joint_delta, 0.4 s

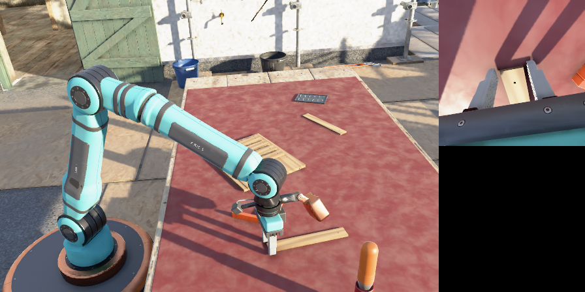R joints 26 17 97 0 65 -37, 728 -320 16, 0 -1 -100, -20 98 -1, 44. Base. Camera 651 -1176 832, -4 87 -49, 100 0 -8

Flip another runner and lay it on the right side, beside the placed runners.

R477539442500519522500 B500500500
